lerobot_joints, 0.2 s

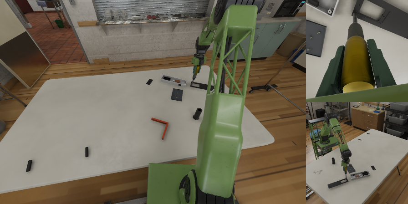R joints 9 43 88 -5 55 -30, 900 -152 164, -12 -4 -99, 40 -92 -1, 35. Torso joints 587. Base. Head 2 48. Camera 19 197 747, 67 2 -74, 3 -100 0
{"j1.pos": 9.1, "j2.pos": 43.5, "j3.pos": 88.4, "j4.pos": -5.1, "j5.pos": 55.2, "j6.pos": -30.0, "grip.pos": 33, "t1.pos": 586.9, "forward.pos": 0.0, "left.pos": 0.0, "turn_left.pos": 0.0, "pan.pos": 1.9, "tilt.pos": 47.9}

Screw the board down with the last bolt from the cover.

{"j1.pos": 8.8, "j2.pos": 43.3, "j3.pos": 89.0, "j4.pos": -7.0, "j5.pos": 54.0, "j6.pos": -37.9, "grip.pos": 0, "t1.pos": 586.9, "forward.pos": 0.0, "left.pos": 0.0, "turn_left.pos": 0.0, "pan.pos": 2.0, "tilt.pos": 47.9}
